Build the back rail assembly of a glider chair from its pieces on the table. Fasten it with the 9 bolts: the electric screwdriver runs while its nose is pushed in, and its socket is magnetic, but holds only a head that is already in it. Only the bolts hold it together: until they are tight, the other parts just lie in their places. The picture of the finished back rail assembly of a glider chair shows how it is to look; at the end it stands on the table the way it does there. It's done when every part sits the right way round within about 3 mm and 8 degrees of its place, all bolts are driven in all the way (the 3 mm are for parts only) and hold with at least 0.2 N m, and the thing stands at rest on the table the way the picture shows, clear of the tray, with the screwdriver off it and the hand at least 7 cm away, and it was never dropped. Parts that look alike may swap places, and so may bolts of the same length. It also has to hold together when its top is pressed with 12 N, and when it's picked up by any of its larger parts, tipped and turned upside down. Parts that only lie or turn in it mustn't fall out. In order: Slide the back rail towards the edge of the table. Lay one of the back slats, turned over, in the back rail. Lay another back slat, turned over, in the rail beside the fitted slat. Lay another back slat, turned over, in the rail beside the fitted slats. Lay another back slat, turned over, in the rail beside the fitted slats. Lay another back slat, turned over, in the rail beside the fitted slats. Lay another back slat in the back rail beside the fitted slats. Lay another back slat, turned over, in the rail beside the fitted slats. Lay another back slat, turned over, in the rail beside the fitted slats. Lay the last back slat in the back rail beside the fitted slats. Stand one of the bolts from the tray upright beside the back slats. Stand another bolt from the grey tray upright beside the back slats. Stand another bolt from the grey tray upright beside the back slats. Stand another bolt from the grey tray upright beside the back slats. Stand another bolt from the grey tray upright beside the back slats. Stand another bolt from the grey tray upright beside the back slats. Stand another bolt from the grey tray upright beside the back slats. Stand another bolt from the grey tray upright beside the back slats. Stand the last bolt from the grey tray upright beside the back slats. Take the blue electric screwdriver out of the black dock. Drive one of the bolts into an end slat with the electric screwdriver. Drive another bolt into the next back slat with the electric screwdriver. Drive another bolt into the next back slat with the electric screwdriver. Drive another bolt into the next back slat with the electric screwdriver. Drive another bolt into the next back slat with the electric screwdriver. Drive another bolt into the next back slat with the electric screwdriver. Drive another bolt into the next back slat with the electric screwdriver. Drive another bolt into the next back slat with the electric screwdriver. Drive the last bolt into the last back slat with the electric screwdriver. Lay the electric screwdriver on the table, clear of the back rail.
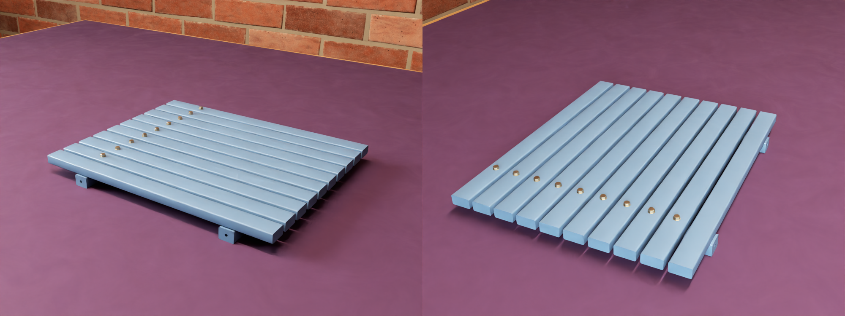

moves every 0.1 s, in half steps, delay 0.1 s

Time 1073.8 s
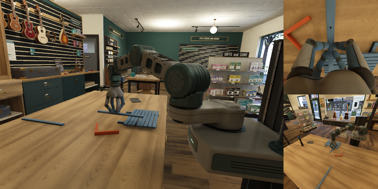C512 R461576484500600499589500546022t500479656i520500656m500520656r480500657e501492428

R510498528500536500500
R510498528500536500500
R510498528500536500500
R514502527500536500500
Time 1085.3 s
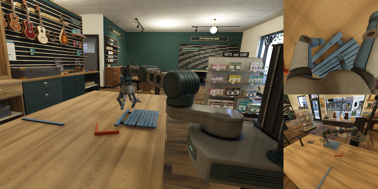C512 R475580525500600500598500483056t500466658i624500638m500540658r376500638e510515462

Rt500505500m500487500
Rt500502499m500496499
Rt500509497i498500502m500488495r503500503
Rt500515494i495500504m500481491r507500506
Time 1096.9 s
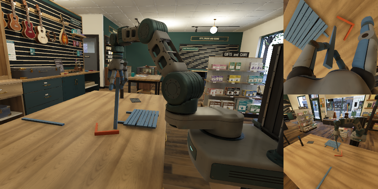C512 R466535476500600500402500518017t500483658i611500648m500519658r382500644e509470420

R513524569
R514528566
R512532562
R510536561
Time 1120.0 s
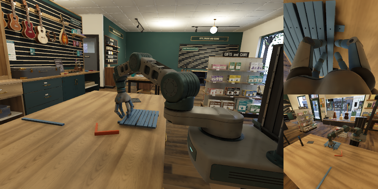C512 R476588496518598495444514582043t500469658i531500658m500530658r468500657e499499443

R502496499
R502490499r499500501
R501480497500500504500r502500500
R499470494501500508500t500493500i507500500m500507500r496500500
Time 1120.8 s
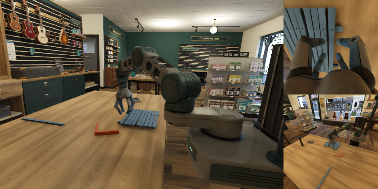C512 R476577494508600498443506582056t500462658i537500658m500537658r462500658e505489436

R499472492503500512500
R500484496501502506500
hold
R500498500499500503500
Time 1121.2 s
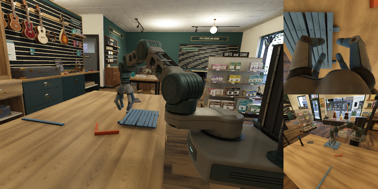C512 R475572493501600501443500582056t500462658i537500658m500537658r462500658e508485433

hold
hold
hold
hold
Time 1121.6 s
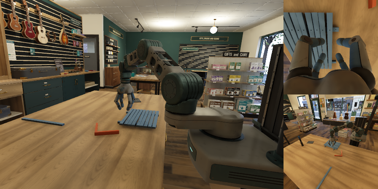C512 R475572493500600500443500582056t500462658i537500658m500537658r462500658e509485433

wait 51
R497500499500502500500
R488500497501506502500
R473500492502514505500
R450500485503524512500
R431502478501534517500
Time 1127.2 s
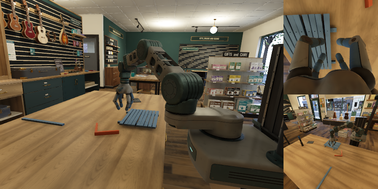C512 R471572492497600501450497586056t500462658i537500658m500537658r462500658e508485432

R413504473501542522500
R404506471500548524500
R400504468496550526500
R401504470494548527500e479516483
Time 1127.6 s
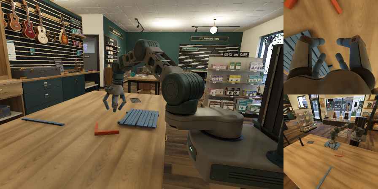C512 R452573486483598505480492598056t500462658i537500658m500537658r462500658e504486429

R401502474493548529500
R398504473491548530500
R398506473489546529500
R400506472488546527500
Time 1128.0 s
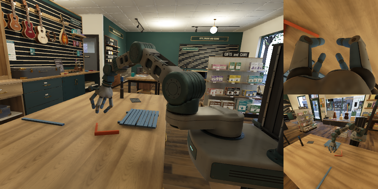C512 R430574480466594508517497599056t500462658i537500658m500537658r462500658e498490426

R398504473486546528500
R397502471485544531500
R398504473483542531500
R402504471481542530500e470540487
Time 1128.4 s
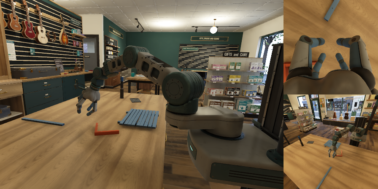C512 R408574474451587512547514587056t500462658i537500658m500537658r462500658e491496424

R403506473479542531500
R411506476478538529500
R420504478479532527500
R437506482484524523500
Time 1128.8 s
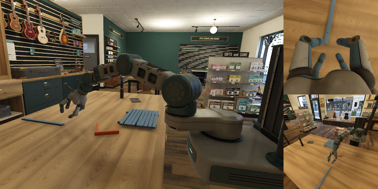C512 R388575468438577515564538567056t500462658i537500658m500537658r462500658e485505422

R458506488489516516500
R478504495495508509500
R491502500
hold
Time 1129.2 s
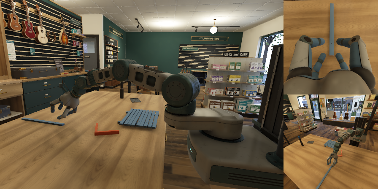C512 R380576466433573516566549557056t500462658i537500658m500537658r462500658e483509422

hold
hold
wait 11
R497504503
R495512504
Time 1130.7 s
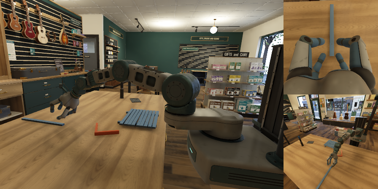C512 R379576466433572516566549557056t500462658i537500658m500537658r462500658e482509422

R490524507
R489534509
R489536509
R490532507
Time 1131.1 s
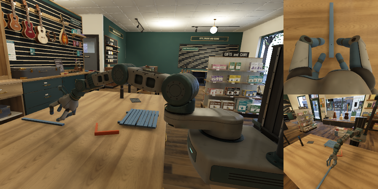C512 R377582468433573516566549557056t500462658i537500658m500537658r462500658e481515425

R493526503
R496522502
R499520498
R499516498
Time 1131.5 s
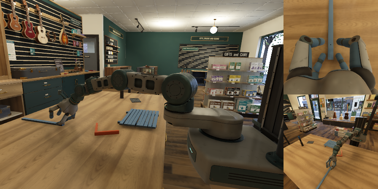C512 R376587469433572516566549557056t500462658i537500658m500537658r462500658e480520426

R499514498
R500508500
R501506502
Rr499500500
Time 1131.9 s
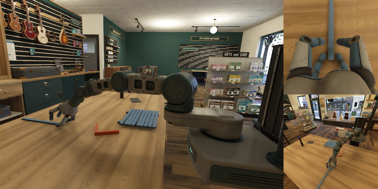C512 R376589468433572516566549557056t500462658i537500658m500537657r463500657e480521426

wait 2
Rr498500500
Rm500502501
Rt500509500i491500500m500493501r507500501
R500506500t500513500i487500500m500489501r510500501
R500508500t500513500i487500500m500488500r511500501
R501508502t500503499i494500499m500494499r506500499
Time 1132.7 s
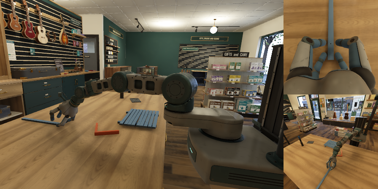C512 R376590468433572516566549557034t500474658i526500658m500527658r473500658e480522426

R503506501t500504498i494500497m500494497r505500497
R501508502t500506497i491500495m500490495r510500495
Rt500509496i487500494m500485493r514500494
hold
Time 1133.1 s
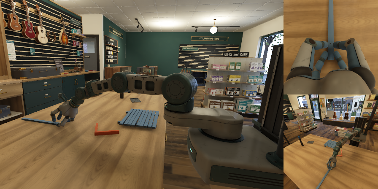C512 R376591468433572516566549557026t500479655i519500654m500524656r475500656e480522426

Ri495500498
R500504500
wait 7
R503504497
R508504492
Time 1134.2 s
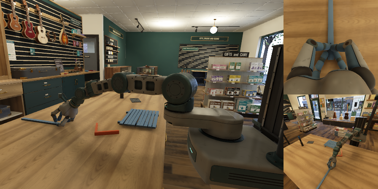C512 R376591468433572516566549557021t500484653i512500651m500524656r476500656e480522426

R515504480
R526504464
R539504450m500487494
R550504440e519446444
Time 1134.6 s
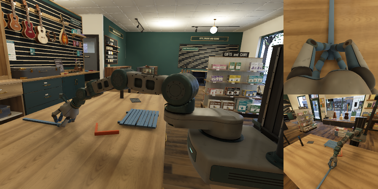C512 R380591464432572517566549557022t500484653i512500651m500524656r476500656e482514420

R558504435
R559504430
R558506433
R558508433
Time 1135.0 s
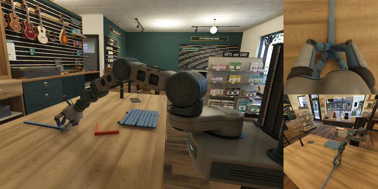C512 R392591451432572517566549557021t500484653i512500651m500524656r476500656e487503408

R559506432
R561504429
R560504427
R560504427
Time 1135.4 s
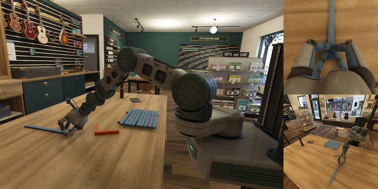C512 R404591437432572517566549557021t500484653i512500651m500524656r476500656e493494399

R560504427499500498500
R561504429e534474454
R561504431
R562502433
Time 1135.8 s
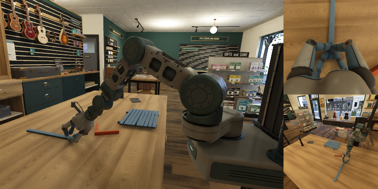C512 R417591423432571517566549557021t500484653i512500651m500524656r476500656e500487389

R561502431
R559504432
R559504432
R559504430
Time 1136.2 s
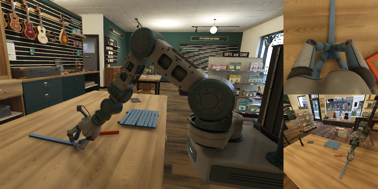C512 R429591408432572517566549557021t500484653i512500651m500524656r476500656e507482381

R559504430
R561504429
R559504432
R557506435
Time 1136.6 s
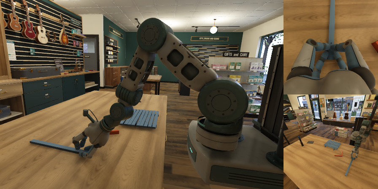C512 R442591394432572517566549557021t500484653i512500651m500524656r476500656e512478373

R546506447e523494463
R533506461
R519506478
R510506489
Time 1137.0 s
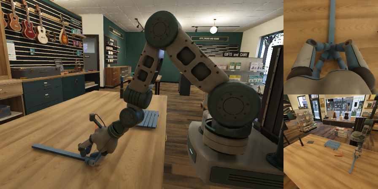C512 R450591385432571517566549557021t500484653i512500651m500524656r476500656e516476367

R506506493
hold
hold
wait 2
R504502494t500497501i504500501m500491496r508500496
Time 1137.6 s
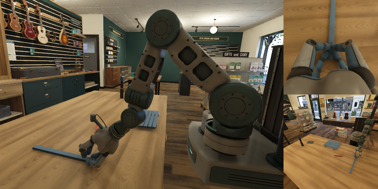C512 R450591385432571517566549557021t500484653i512500651m500524656r476500656e516476367

R504496494t500489503i514500504m500502499r498500499
R502492495t500481504i523500506m500511501r489500501
R499490498t500483503i521500504m500513501r487500501
R498490501i514500502m500512501r488500501
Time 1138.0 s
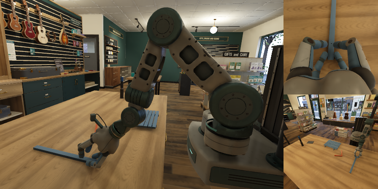C512 R451590383433572516566549557047t500467657i531500657m500532657r468500657e517475366

R499492503m500506501r494500501
Rr498500500
R500498500m500500501
Rm500499500
hold
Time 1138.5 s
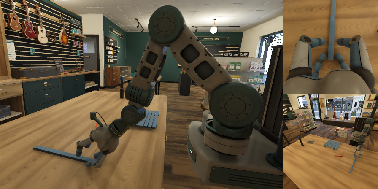C512 R451589384433572516566549557056t500463657i538500657m500538657r462500657e518474366

hold
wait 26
R500496500
R500484500e500484500
R500470500e498468501
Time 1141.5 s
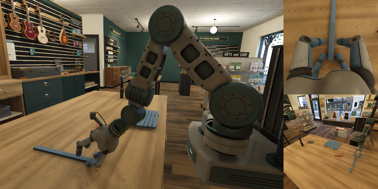C512 R451588384433572517566549557056t500463657i538500657m500538657r462500657e518473366

R499462503e496462502
R501468502e498466501
R500480500
hold
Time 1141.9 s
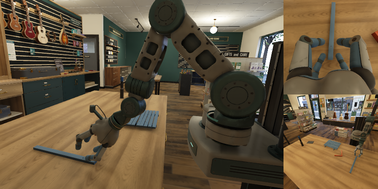C512 R451581384433572517566549557056t500463657i538500657m500537657r462500657e518466366

hold
hold
hold
R500500500
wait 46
R500496500
